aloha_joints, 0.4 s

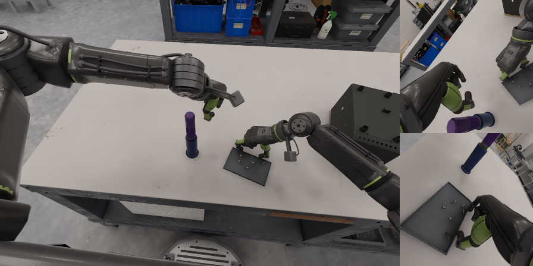R joints 42 41 -55 90 80 -60 -44, 471 -141 5, 1 0 -100, 25 97 0, 37, tips 19 11 112, 15 82 113, 6 44 74, -10 40 66, -21 39 59. L joints 98 27 -103 109 57 -61 70, 493 5 183, 3 -2 -100, -91 41 -3, 14, tips 17 -27 106, 17 -68 108, 6 -44 74, -10 -40 66, -22 -39 59. Torso joints 398. Base. Head 6 53. Camera 98 6 599, 60 7 -80, 11 -99 0
[1.706, 0.474, -1.798, 1.902, 0.987, -1.056, 1.214, 0.15, 0.017, -0.027, 0.106, 0.017, -0.068, 0.108, 0.006, -0.044, 0.074, -0.010, -0.040, 0.066, -0.022, -0.039, 0.059, 0.727, 0.713, -0.952, 1.576, 1.393, -1.046, -0.764, 0.39, 0.019, 0.011, 0.112, 0.015, 0.082, 0.113, 0.006, 0.044, 0.074, -0.010, 0.040, 0.066, -0.021, 0.039, 0.059, 0.398, 0.000, 0.000, 0.000, 0.107, 0.922]

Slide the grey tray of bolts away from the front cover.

[1.706, 0.474, -1.798, 1.902, 0.987, -1.056, 1.214, 0.15, 0.017, -0.026, 0.106, 0.017, -0.067, 0.108, 0.006, -0.044, 0.074, -0.010, -0.040, 0.066, -0.021, -0.039, 0.058, 0.668, 0.746, -0.982, 1.725, 1.354, -1.047, -0.715, 0.38, 0.021, 0.012, 0.112, 0.017, 0.081, 0.115, 0.006, 0.044, 0.074, -0.010, 0.040, 0.066, -0.021, 0.039, 0.059, 0.398, 0.000, 0.000, 0.000, 0.107, 0.922]
